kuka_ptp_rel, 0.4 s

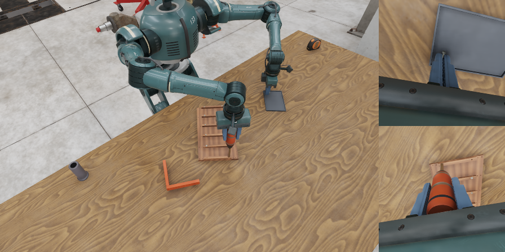R joints 107 20 -113 65 -69 81 -104, 579 -139 163, 1 0 -100, -57 -82 0, 36. L joints 79 63 -96 108 -100 76 91, 420 298 15, 0 0 -100, 70 -71 0, 2. Torso joints 316. Base. Camera 920 -545 851, -54 36 -76, 62 78 -7

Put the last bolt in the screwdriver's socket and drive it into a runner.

R: PTP_REL {A1 0.44, A2 1.29, A3 0.52, A4 0.81, A5 0.44, A6 0.07, A7 -0.38}
R: GRIP(0.0)
L: PTP_REL {A1 0.48, A2 0.35, A3 0.33, A4 0.56, A5 0.34, A6 0.67, A7 0.09}
L: GRIP(0.1)
